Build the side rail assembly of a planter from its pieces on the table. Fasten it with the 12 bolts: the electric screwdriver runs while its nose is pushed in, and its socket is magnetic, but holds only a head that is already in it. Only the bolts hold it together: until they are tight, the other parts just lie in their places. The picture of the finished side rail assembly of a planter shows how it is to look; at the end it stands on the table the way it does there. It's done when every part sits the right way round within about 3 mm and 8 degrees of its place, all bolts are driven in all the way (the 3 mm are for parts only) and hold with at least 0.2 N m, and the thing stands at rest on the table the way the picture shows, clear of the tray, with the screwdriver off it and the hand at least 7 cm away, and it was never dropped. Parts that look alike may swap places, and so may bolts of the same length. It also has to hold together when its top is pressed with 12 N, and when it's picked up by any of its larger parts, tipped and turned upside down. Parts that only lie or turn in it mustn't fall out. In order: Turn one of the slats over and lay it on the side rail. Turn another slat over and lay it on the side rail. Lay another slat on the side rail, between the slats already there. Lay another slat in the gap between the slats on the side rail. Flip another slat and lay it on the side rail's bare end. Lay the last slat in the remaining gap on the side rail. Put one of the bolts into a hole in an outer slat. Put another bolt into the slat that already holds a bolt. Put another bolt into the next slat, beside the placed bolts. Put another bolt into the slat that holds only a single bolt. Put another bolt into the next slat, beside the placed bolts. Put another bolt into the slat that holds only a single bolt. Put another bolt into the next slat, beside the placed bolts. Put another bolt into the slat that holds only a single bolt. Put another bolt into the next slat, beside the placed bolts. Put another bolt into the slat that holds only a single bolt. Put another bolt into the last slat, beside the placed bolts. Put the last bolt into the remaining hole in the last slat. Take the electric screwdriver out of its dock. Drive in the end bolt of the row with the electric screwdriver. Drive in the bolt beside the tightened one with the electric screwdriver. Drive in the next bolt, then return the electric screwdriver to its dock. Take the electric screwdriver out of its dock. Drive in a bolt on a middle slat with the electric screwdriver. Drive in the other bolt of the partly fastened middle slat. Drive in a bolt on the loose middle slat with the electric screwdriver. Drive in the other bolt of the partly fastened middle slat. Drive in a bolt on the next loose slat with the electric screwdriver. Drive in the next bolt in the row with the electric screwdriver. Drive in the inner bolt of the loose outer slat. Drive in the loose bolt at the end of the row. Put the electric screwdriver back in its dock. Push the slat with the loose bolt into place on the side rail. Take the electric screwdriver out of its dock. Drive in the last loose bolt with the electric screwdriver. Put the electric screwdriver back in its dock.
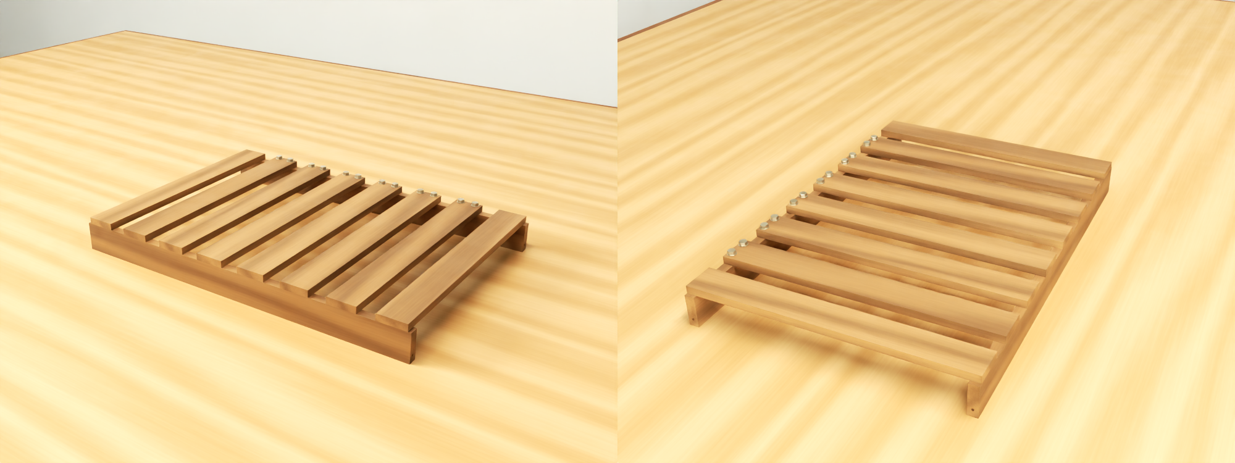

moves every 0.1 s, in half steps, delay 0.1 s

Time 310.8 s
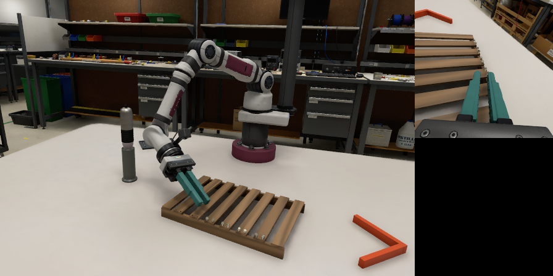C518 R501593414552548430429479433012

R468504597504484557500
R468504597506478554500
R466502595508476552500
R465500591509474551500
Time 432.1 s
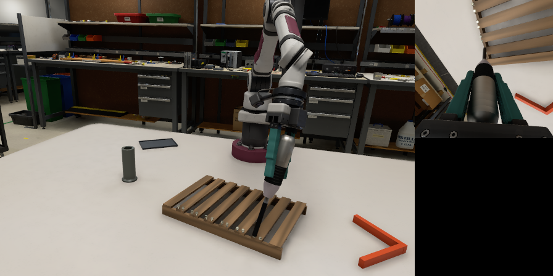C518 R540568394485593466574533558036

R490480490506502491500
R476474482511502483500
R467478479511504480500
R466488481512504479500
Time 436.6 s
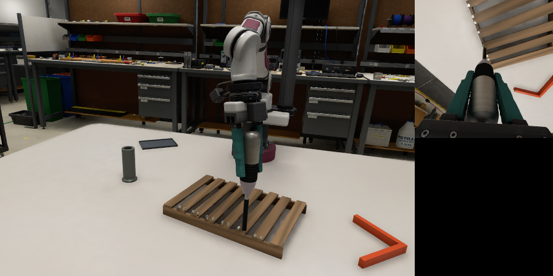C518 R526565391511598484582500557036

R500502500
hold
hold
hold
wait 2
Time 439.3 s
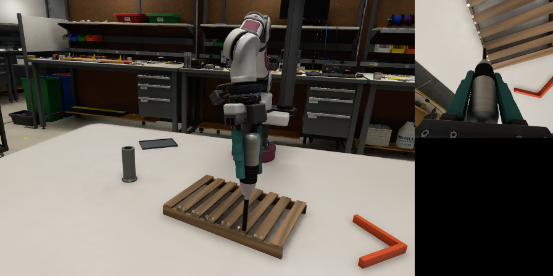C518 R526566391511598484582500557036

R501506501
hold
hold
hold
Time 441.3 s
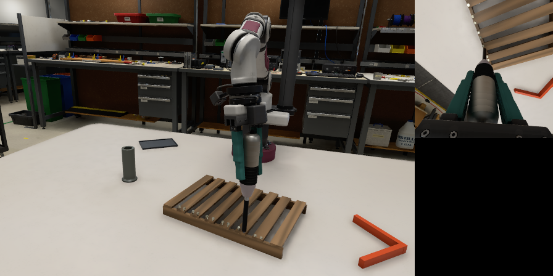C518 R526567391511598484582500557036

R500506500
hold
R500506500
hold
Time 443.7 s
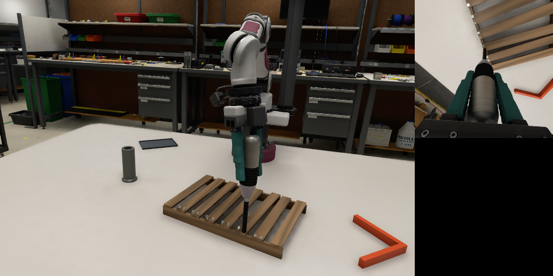C518 R526567391511598484582500558036

hold
hold
hold
hold
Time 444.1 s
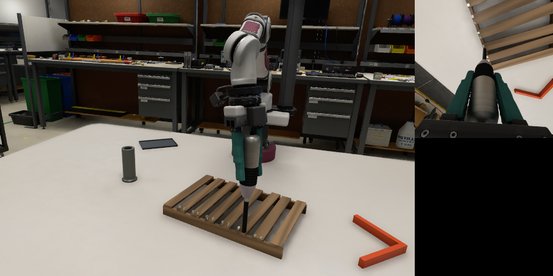C518 R526567391511598484582500558036

hold
hold
hold
hold
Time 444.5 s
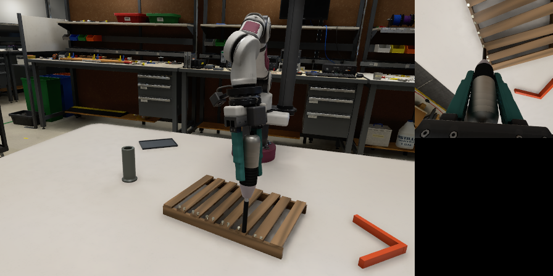C518 R526567391511598484582500558036

hold
hold
hold
R500502500
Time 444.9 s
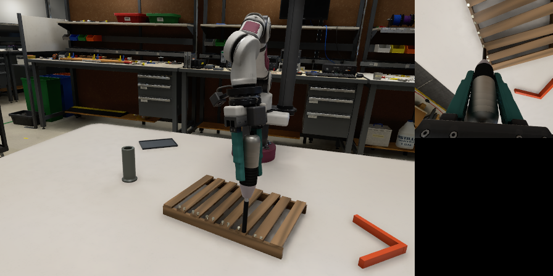C518 R526567391511598484582500558036

R500496500
R503494503499500504500
R513496510492500511500
R521500515488500519500
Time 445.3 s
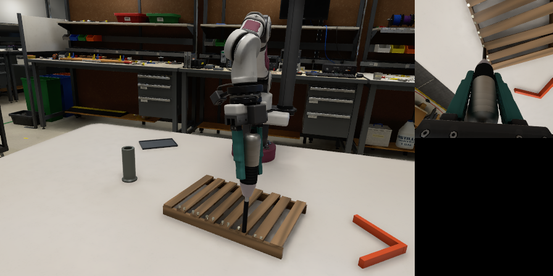C518 R526567392509598482582503557036

R527502515488500521500
R529502517488500521500
R526504517489498520500
R521500515490498516500
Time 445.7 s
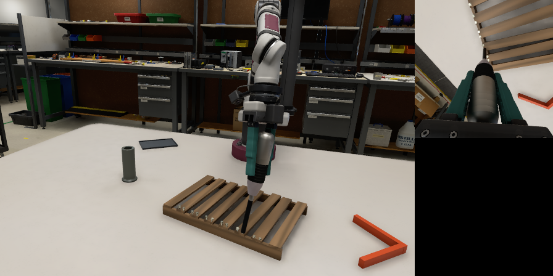C518 R532567395491595470579525555036

R519498512495500511490
R514496508497500506490
R504492504500500500490
R493484496507500493490
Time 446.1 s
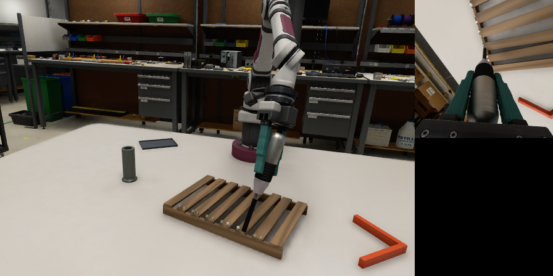C518 R535567397483592465577535554036

R481476488514502483500
R473476482512502479500
R470486485512500479500
R470494488512500479500
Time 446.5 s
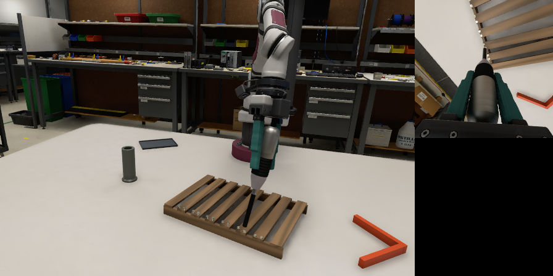C518 R531563394496597475581518556036

R473498488510502481500
R476500488508502486500
R481502490508502489500
R487502493504500493500
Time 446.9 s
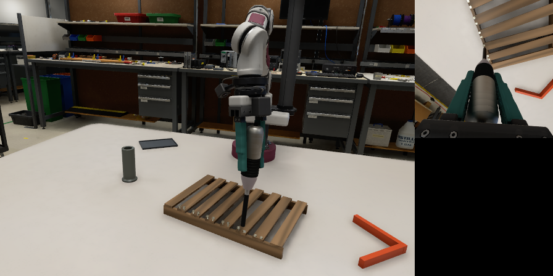C518 R525563392510598484583501556034

R493500496500500497490
R499498499500500500490
R500496500499500501490
R500496500499500501490
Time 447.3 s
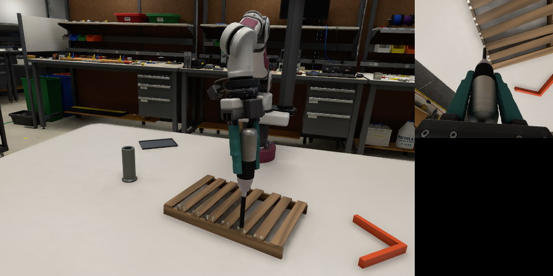C518 R524564391511598485583500556036

R500498500
hold
hold
hold
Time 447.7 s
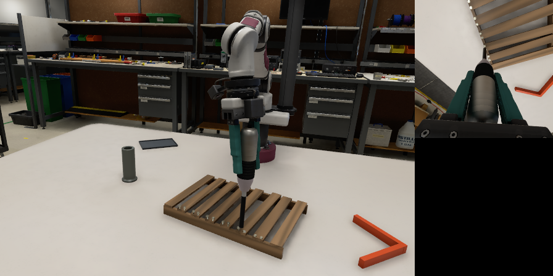C518 R524564391511598484583500556036

hold
hold
hold
hold
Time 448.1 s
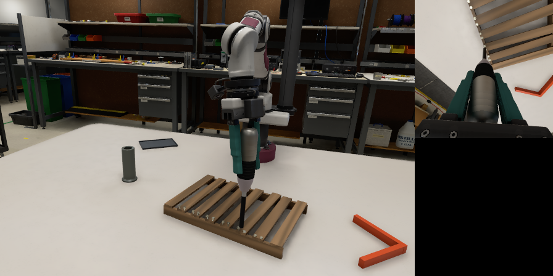C518 R524564391511598484583500556036

hold
hold
hold
hold
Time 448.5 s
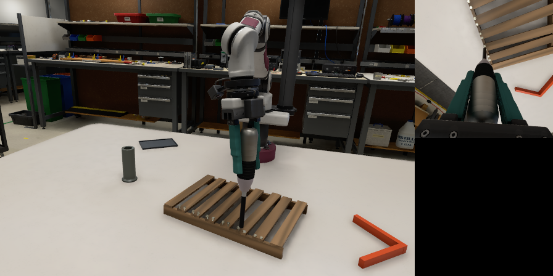C518 R524564391510598484583500556036

hold
hold
R500496500
R497484503500502500500
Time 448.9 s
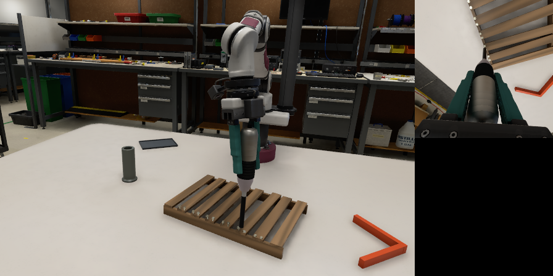C518 R524564391511598484583500556036

R490472510500508500500
R472466529500518500500
R455464546501528499500
R442466560503534500500
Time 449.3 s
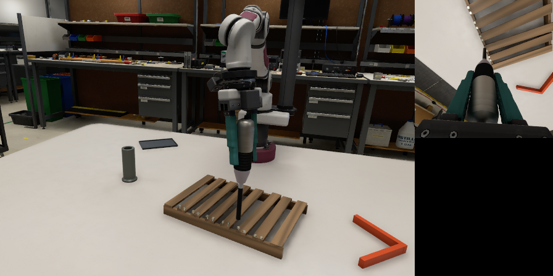C518 R520558396509598483588500548036

R430470569503540500500
R423470570503544500500
R422470569503544500500
R423476568503542500500
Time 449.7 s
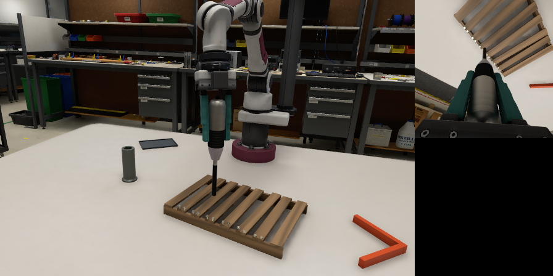C518 R504551410504598481598499519036

R422484569501544501500
R422486566501544501500
R422484566503544500500
R425484569503544500500
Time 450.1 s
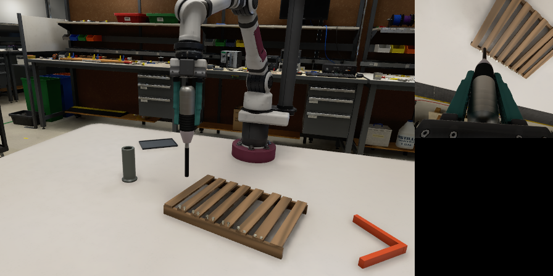C518 R487548425498598481599499486036

R426488570501544501500
R426488570501544501500
R423488573501544501500
R423486573501546501500
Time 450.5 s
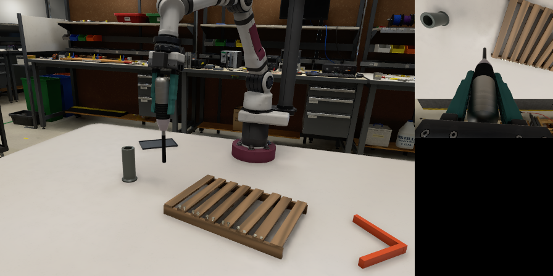C518 R471545440492598483589499454036

R425484575501546501500
R428486572501544501500
R432492568500542503500
R437498559500538503500
